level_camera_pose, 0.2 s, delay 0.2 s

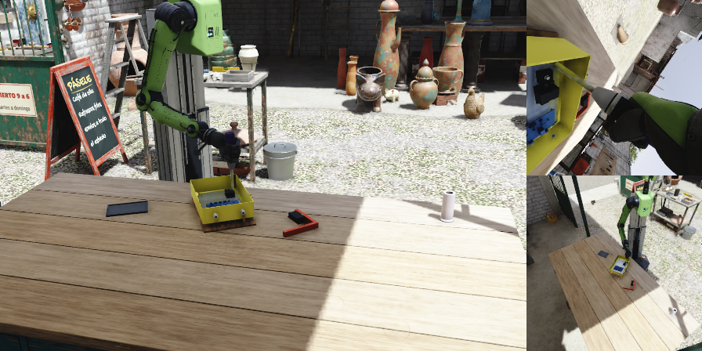R -125 646 1829, 24 15 -96, 95 17 26, 0, tips 37 65 102, 20 35 71, 5 34 71, -9 30 67. Base. Camera 1590, -1 37 93, 100 3 0
R469662707524515404595517526000t500500500i500500500m500500500r500500500 B500500500

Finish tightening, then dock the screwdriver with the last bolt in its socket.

R469661708524515404595517527000t497505497i503510482m500509486r498512484
